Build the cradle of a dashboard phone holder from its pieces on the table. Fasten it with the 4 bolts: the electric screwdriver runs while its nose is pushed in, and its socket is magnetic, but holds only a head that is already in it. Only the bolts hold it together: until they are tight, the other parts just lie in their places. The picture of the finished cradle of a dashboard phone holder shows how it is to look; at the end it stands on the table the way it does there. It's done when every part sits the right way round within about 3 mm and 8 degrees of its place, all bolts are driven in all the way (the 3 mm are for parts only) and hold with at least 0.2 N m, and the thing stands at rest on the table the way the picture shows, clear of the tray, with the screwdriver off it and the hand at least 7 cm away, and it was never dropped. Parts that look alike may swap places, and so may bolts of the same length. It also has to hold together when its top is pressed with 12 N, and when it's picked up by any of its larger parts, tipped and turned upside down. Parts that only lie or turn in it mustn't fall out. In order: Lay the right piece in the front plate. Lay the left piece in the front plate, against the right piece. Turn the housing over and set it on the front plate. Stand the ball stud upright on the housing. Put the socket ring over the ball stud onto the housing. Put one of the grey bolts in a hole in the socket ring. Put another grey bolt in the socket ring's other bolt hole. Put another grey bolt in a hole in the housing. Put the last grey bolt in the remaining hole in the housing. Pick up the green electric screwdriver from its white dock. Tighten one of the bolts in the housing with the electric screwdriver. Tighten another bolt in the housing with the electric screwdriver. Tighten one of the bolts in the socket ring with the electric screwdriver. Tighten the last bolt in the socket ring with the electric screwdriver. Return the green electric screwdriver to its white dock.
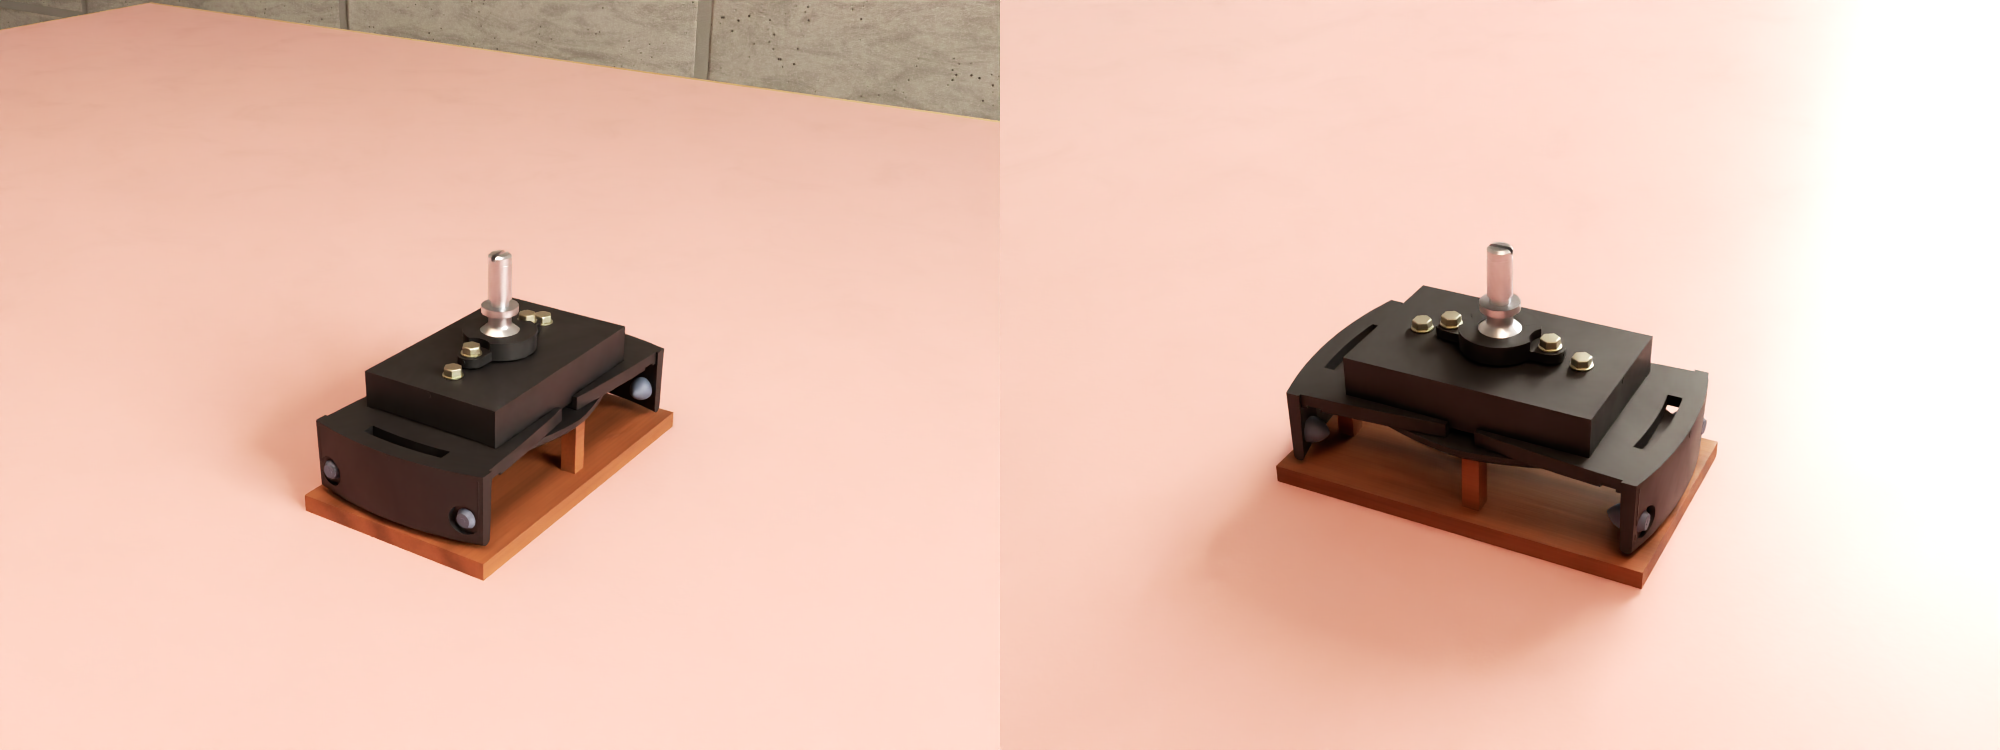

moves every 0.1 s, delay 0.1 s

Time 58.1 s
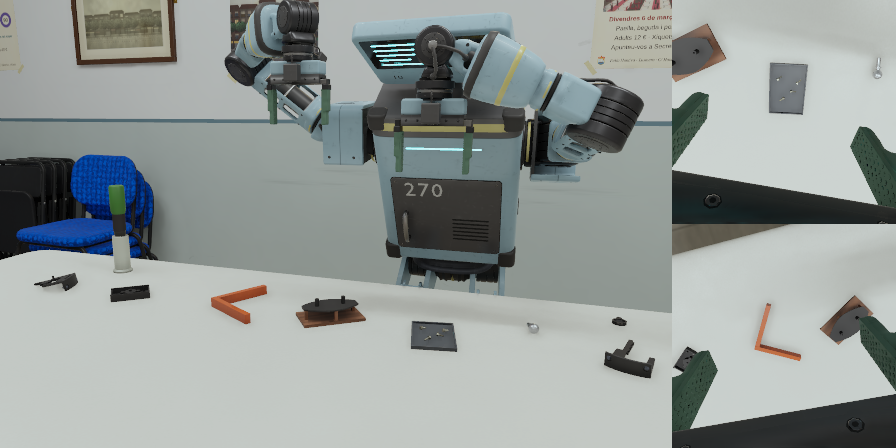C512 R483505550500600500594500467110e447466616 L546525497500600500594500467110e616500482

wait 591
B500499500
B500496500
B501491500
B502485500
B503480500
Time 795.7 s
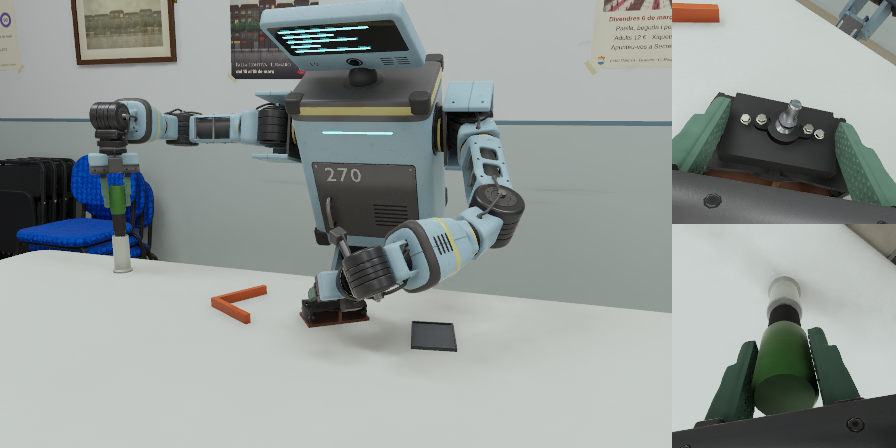C512 R367555583500600501590500544037e391511656 L501585503474546585596500529080e577546500

hold
hold
hold
hold
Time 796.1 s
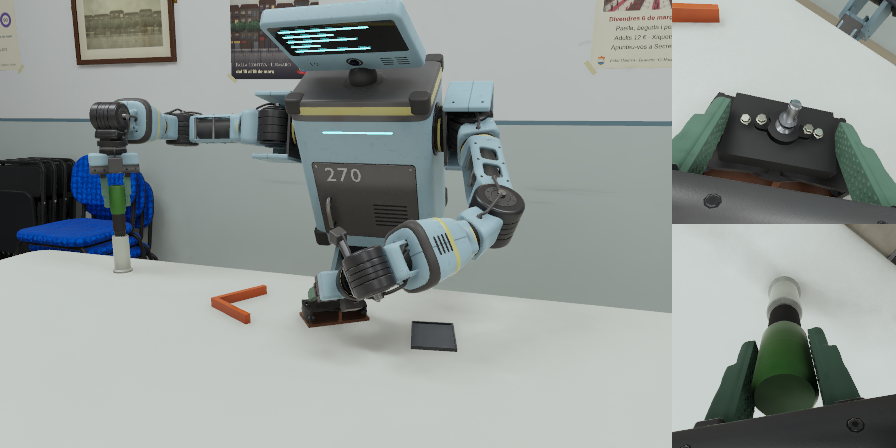C512 R367555583500600501590500544037e391511656 L501585503474546585596500529080e577546500

hold
hold
L500502500
L500504500
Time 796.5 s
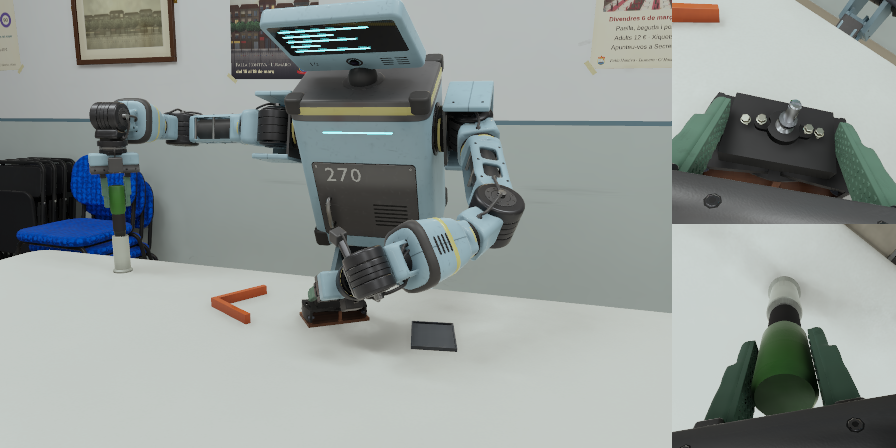C512 R367555583500600501590500544037e391511656 L501585503474545585596500529080e576546500

L500505499499499500500
L500506499498499499500
hold
hold
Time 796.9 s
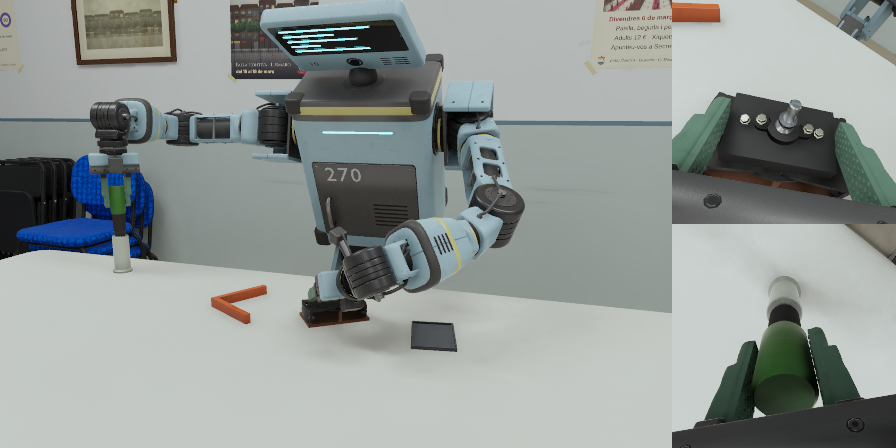C512 R367555583499600500590500544037e391511656 L501585503474546585596500530080e576546500

hold
hold
hold
hold
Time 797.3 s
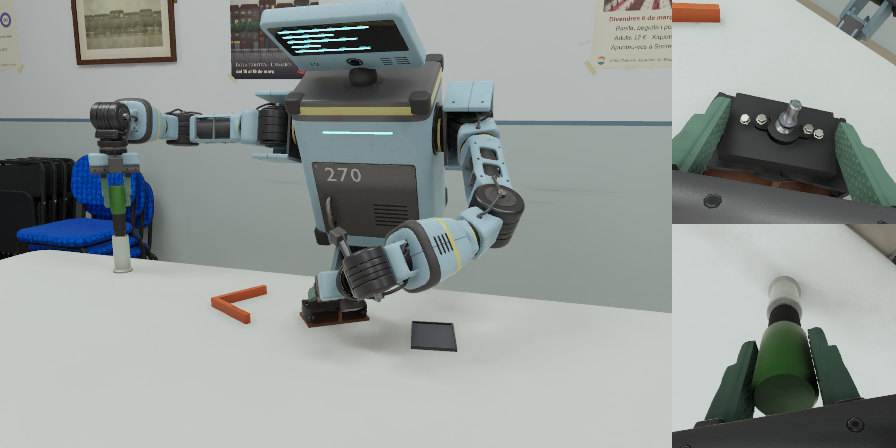C512 R367555583499600500590500544037e391511656 L501585503474546585596500530080e576546500

Le500515505
hold
hold
L500505500
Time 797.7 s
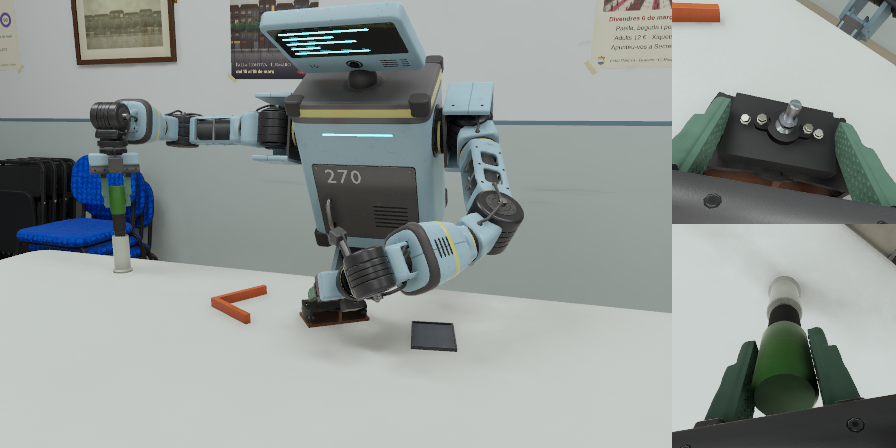C512 R367555583499600500590500544037e391512656 L501585503474546585596500529080e576549501

hold
hold
hold
hold
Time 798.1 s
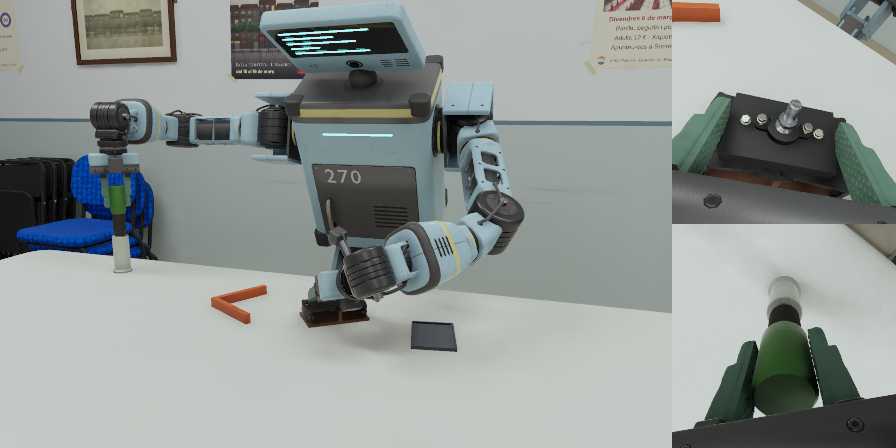C512 R367555583499600501590500544037e391512656 L501585503474546585596500530080e576549501

L500506500
hold
hold
hold
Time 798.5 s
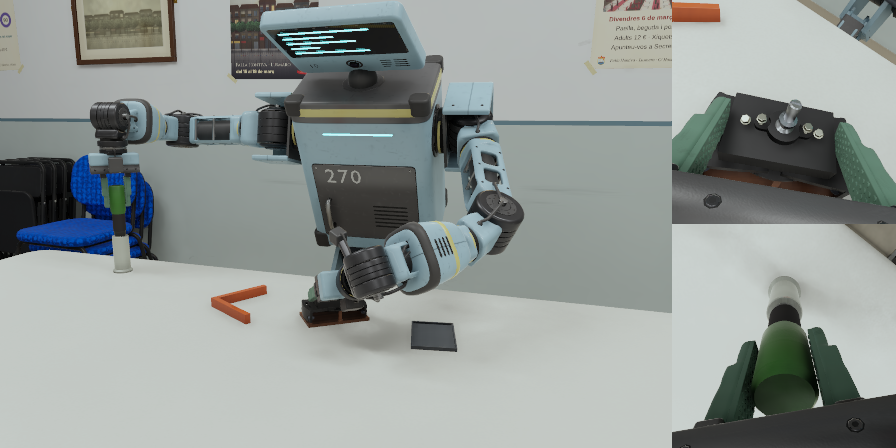C512 R367555583499600501590500544037e391512656 L501585503474546585596500530080e576549501

hold
hold
hold
hold
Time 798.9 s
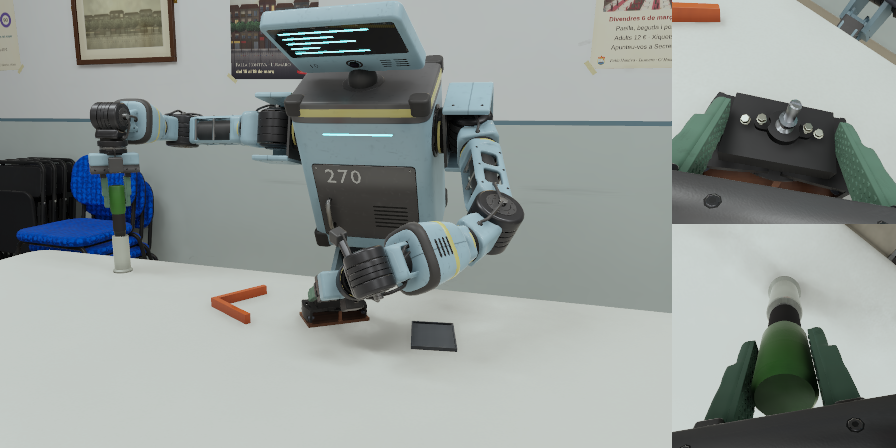C512 R367555583499600501590500544037e391512656 L501585503474546585596500530080e576549501

hold
hold
hold
hold
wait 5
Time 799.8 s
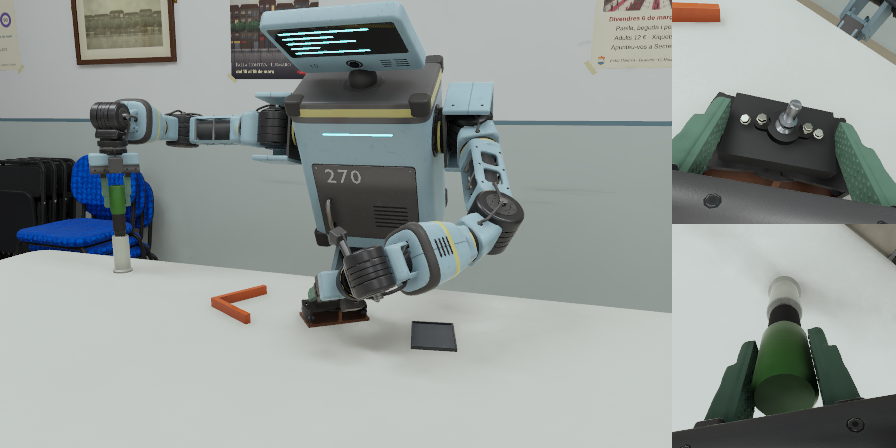C512 R367555583499600501590500544037e391512656 L501585503474546585596500530080e576549501

hold
hold
hold
hold
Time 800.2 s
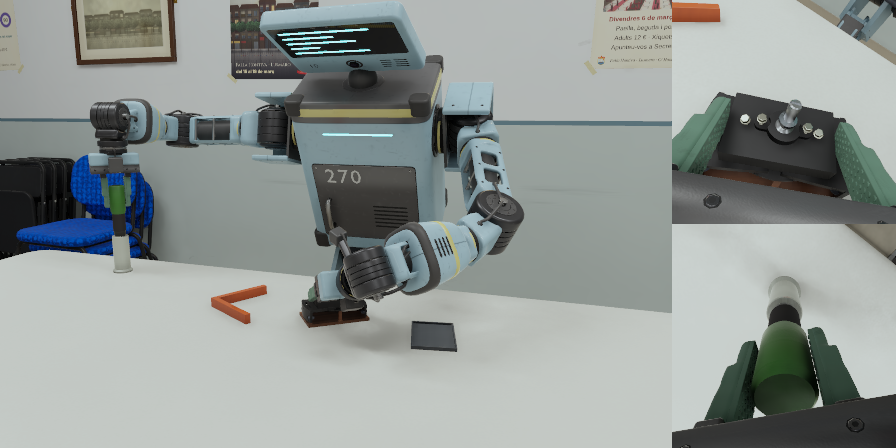C512 R367555583499600501590500544037e391512656 L501585503474546585596500530080e576549501

hold
hold
hold
hold
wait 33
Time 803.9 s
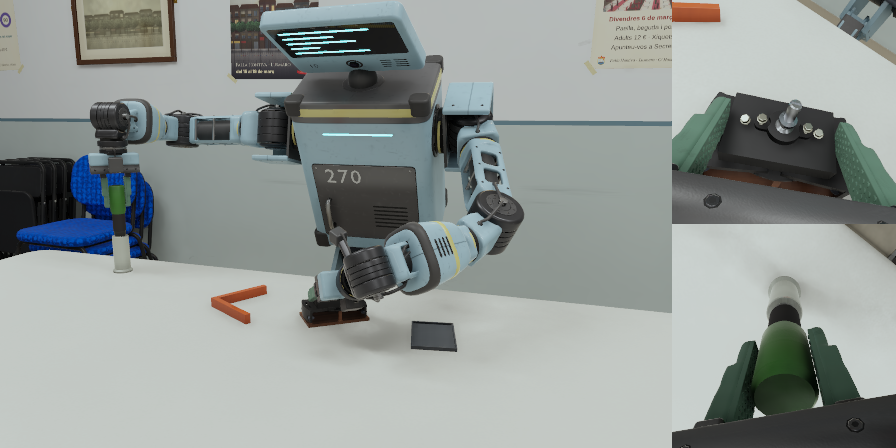C512 R367555583499600501590500544037e391512656 L501585503474546585596500530080e576549501

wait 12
R499497500
R499493500
R499484500500500500500
R500474499
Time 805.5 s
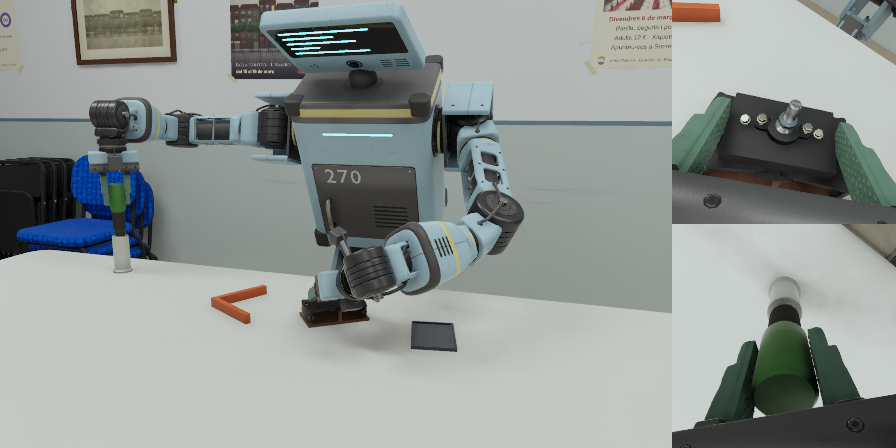C512 R367552584500600501590500544037e391511655 L501585503474546585596500530080e576549501

R500468500
R500465501
R501464500
R504465497500499500500
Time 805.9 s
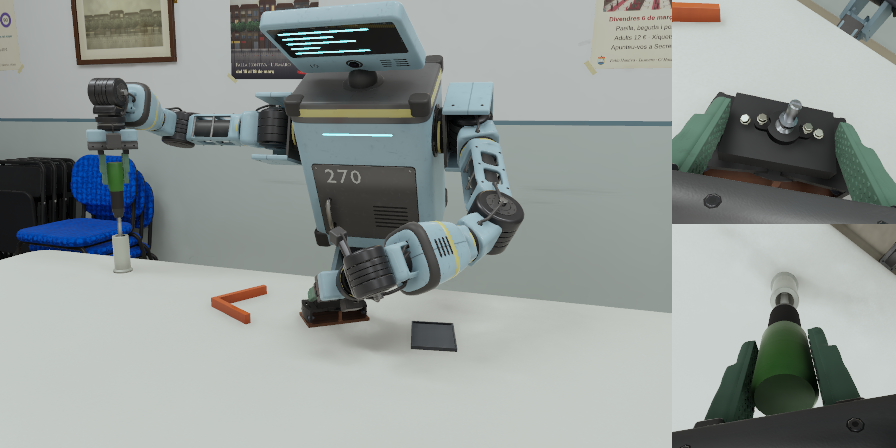C512 R367537584500600500590500545037e389510653 L501585503474546585596500530080e576549501

R511472490500496500500
R520480483500493500500
R531488477500489500500e494491484
R540496473500486500500
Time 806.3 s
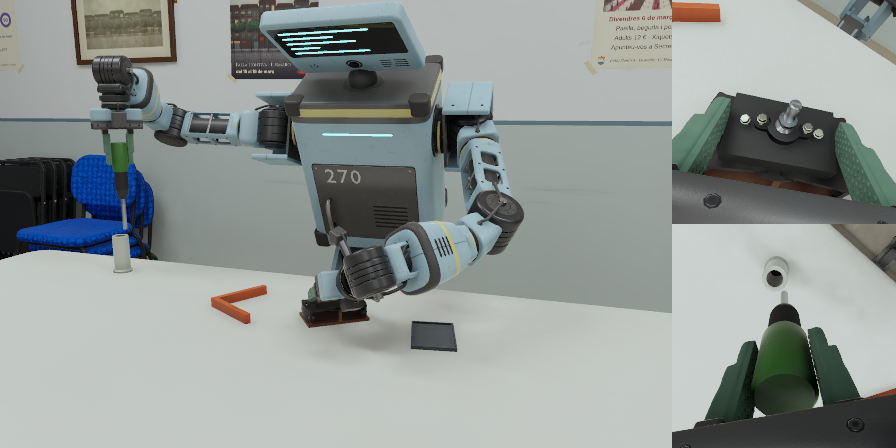C512 R376528578499600500584500554037e386507646 L501585503474546585596500530080e576549502

R545501471500485500500
R545501471500484500500
R544499470500484499500e491498465
R543498469500484499500
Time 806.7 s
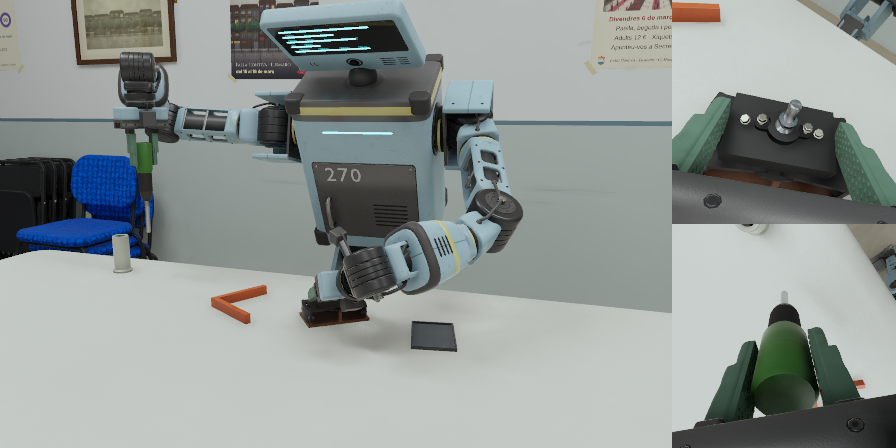C512 R395528565499600500569500572037e382505634 L501585503474546585596500530080e576549502

R543499469500484500500
R545501470500484500500 L500505500
R547502471500484500500
R547501471500484500500
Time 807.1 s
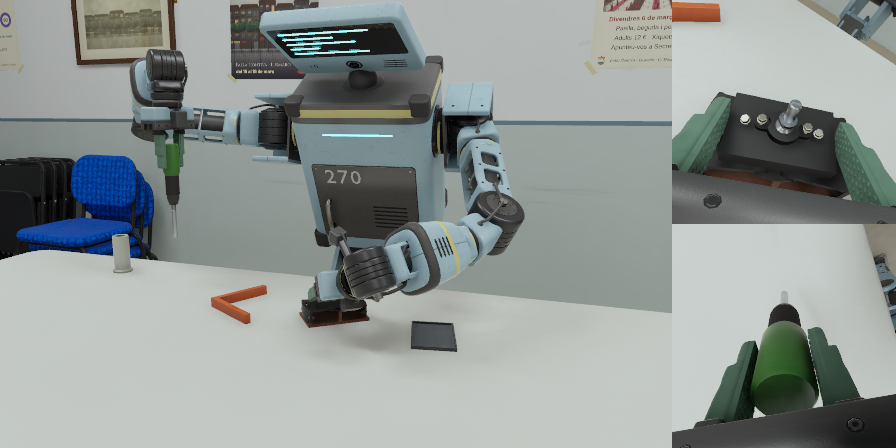C512 R415529552499600500549500587037e381502614 L501585503474546585596500530080e577550501

R547500472500485499500e506487452
R546499472500485499500e510480455 Le500500501
R545499470500484500500e514476455
R544499469500484500500e518479453 L501506500e501503500
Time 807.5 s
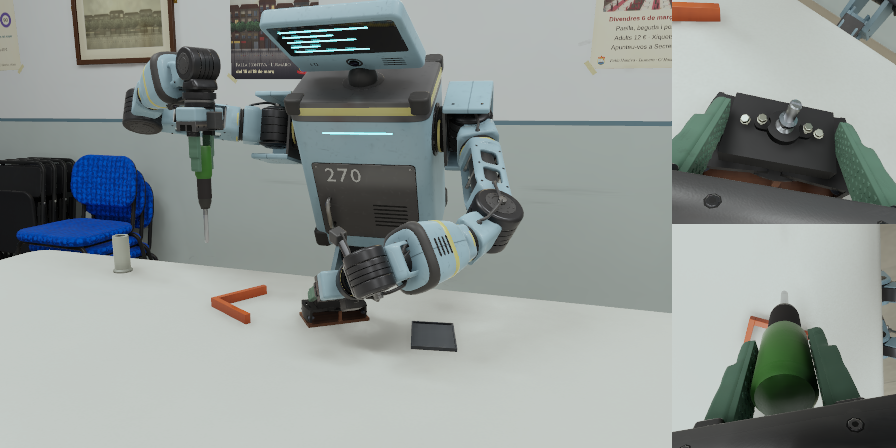C512 R436529539499600501527500596037e385495592 L501585503474546585596500530080e577550501

R544496468500484500500
R544497467500484500500 L500505500
R543500469500485500500 L500506500
R543499471499485499500
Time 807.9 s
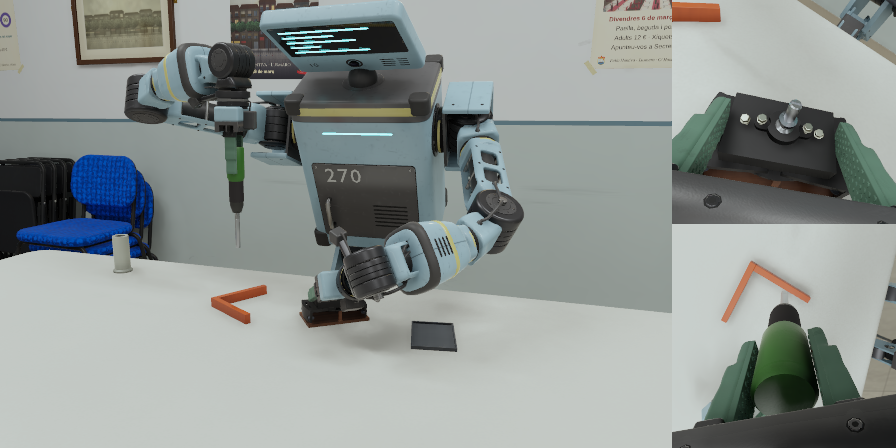C512 R458528524498600501500499600037e396490570 L501585503473546585596500530080e576549502

R543499472499484499500e532494462
R544499471500484500500
R545499470500484500500
R545499470500484500500 L500505500
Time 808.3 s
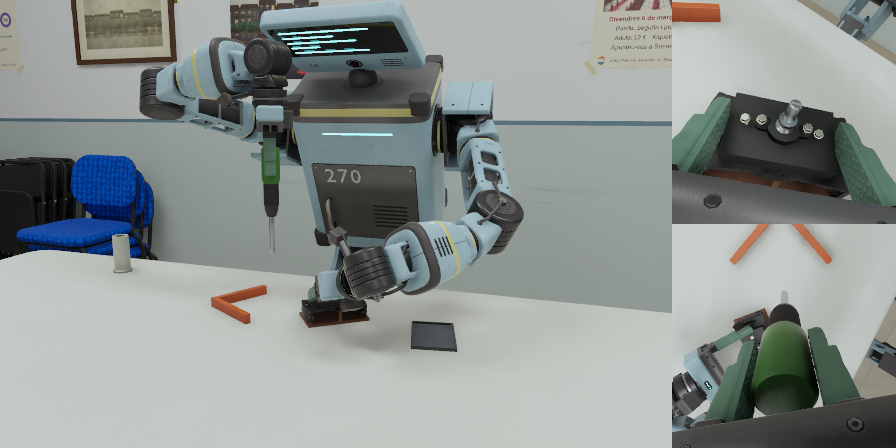C512 R475528513499600501479499598037e412488553 L501585503474546585596500530080e576549502

R543501472499485500500
R540504475499487500500
R530510480500490499500
R519516485500493499500
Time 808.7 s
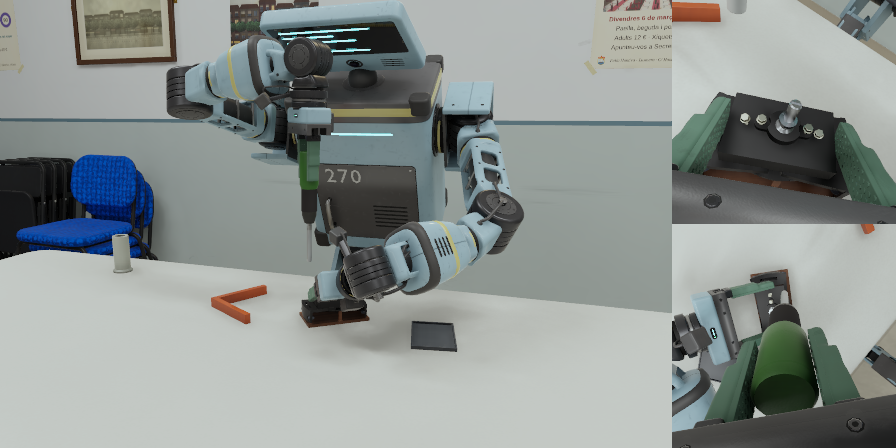C512 R492530502499600500459499591037e429489542 L501585503473546585595500530080e576549502

R509520491499496500500
R504521496
R501517498
R499511498
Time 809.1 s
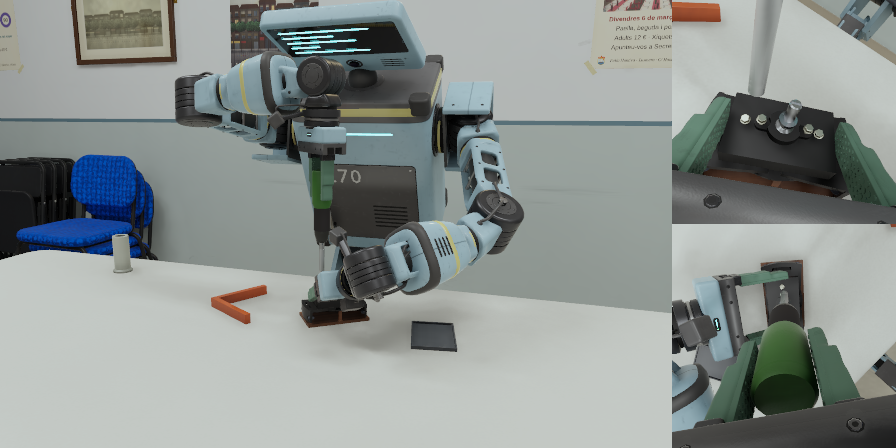C512 R495539500499600500456500590037e431494540 L501585503473546585595500530080e576549502

hold
R499501499
hold
L500506500
R500499500
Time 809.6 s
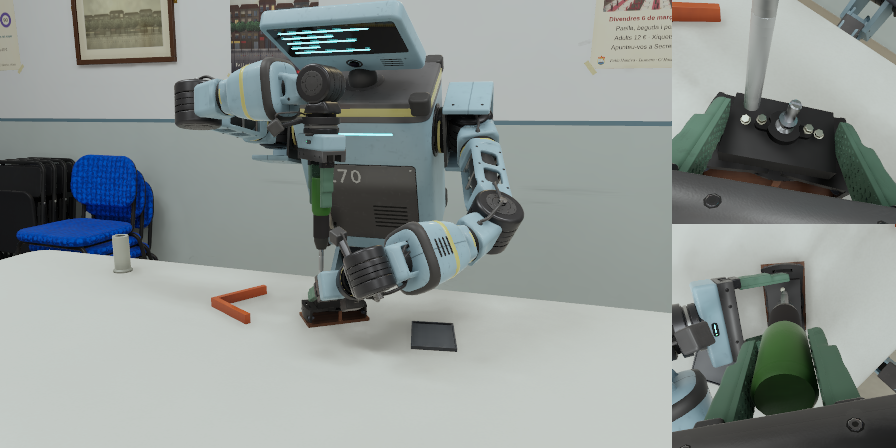C512 R495541500499600500456500590037e431494540 L501585503473546585595500530080e576549502

hold
hold
L500505500
hold
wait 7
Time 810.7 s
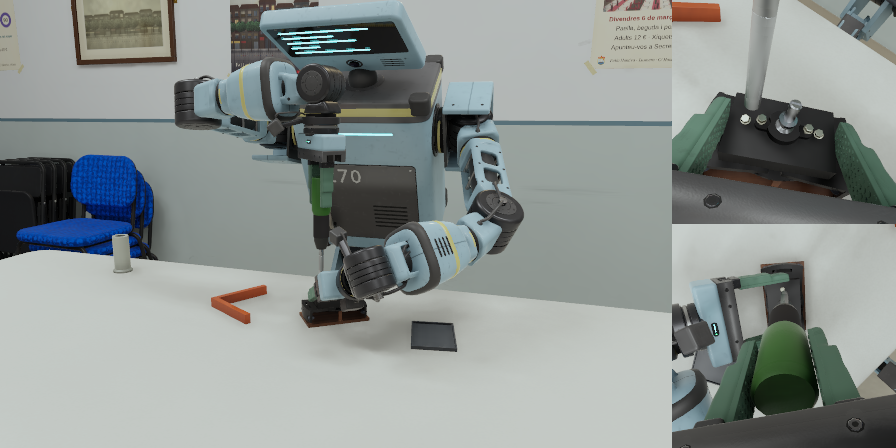C512 R495541500499600500456500590037e431494540 L501585503473546585596500530080e576549502

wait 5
R498501498
R497504497
R497505497
R499505499
R499503500
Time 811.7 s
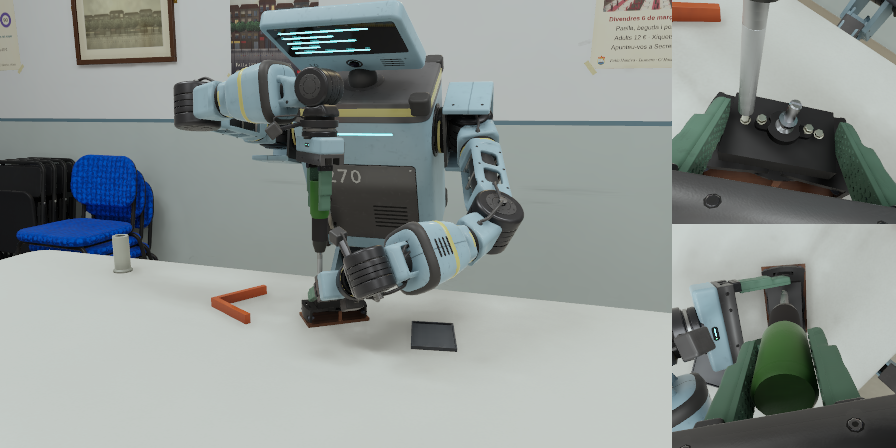C512 R494543499499600500456500590037e430496540 L501585503473546585595500530080e576549502

hold
R500499499
hold
hold
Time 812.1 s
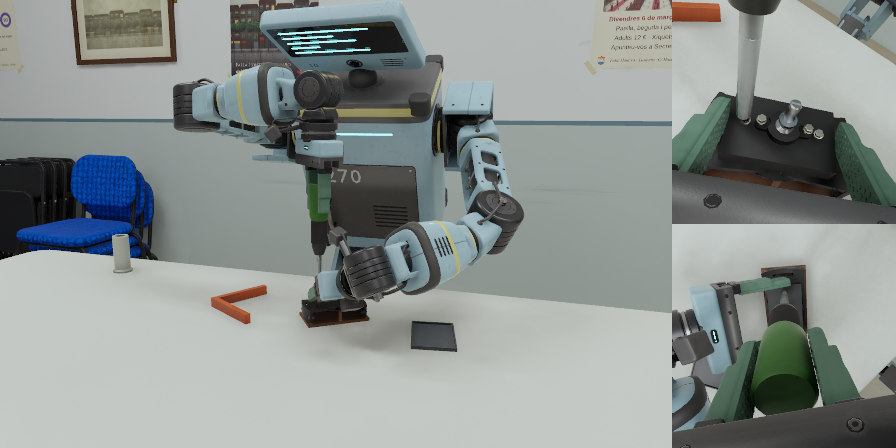C512 R494543499499600500456500590037e430496540 L501585503473546585596500530080e576549502

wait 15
R500500499
hold
hold
hold
hold
hold
hold
hold
hold
hold
hold
hold
hold
hold
hold
R501499500
hold
hold
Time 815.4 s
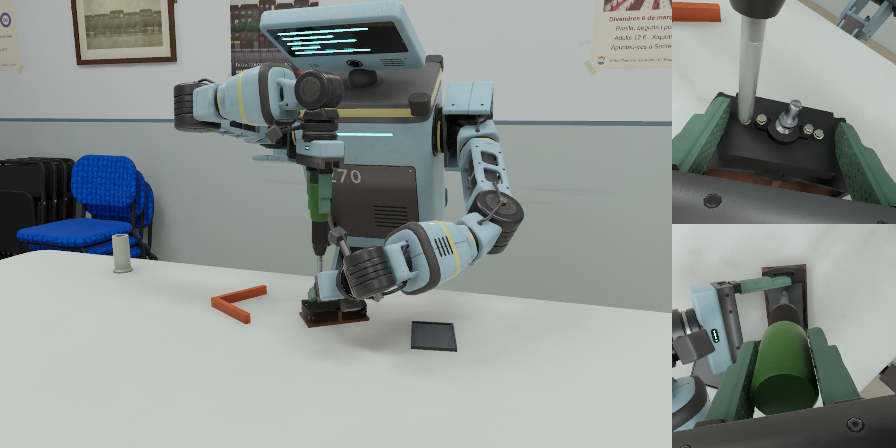C512 R495543499499600500456500590037e430496540 L501585503474546585596500530080e576549502

R500500500
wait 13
R500500499
R500501499
R500501500
R500501500
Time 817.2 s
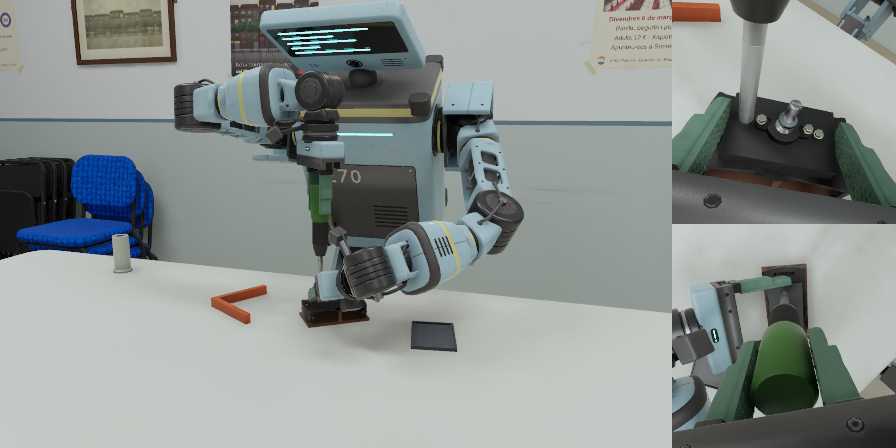C512 R495544499499600500456500590037e430496540 L501585503474546585596500530080e576549502

R500502500
R500502500501496500500
R500501500501489500500 L500506500
R499501500501484500500
